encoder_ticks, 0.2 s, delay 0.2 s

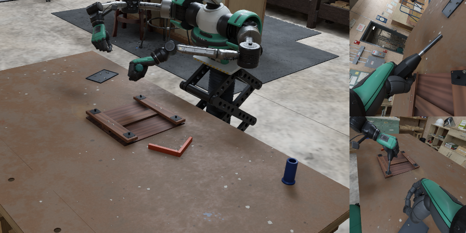R joints 107 54 -83 81 120 -71 -8, 584 -184 925, -35 28 -89, 75 66 -8, 0, tips 18 40 106, 19 53 108, 7 45 65, -10 42 58, -22 41 52. L joints 103 48 -88 100 54 -42 7, 678 117 895, 51 14 -85, -59 78 -23, 0, tips 36 -65 102, 20 -36 72, 5 -34 72, -9 -29 70, -21 -28 68. Torso joints 143. Base. Camera 1787 1589 1714, -60 -65 -47, -75 66 5
3261,2665,1098,2974,3413,1244,1961,0,18,40,106,19,53,108,7,45,65,-10,42,58,-22,41,52,3215,2599,1050,3186,2666,1571,2130,0,36,-65,102,20,-36,72,5,-34,72,-9,-29,70,-21,-28,68,143,0,0,2048

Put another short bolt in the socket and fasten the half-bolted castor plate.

3291,2671,1088,3040,3371,1287,2157,0,19,42,105,20,49,105,7,45,65,-11,42,57,-21,41,52,3217,2599,1051,3186,2673,1569,2128,0,33,-74,96,22,-44,52,5,-44,52,-11,-39,47,-22,-41,45,143,0,0,2048
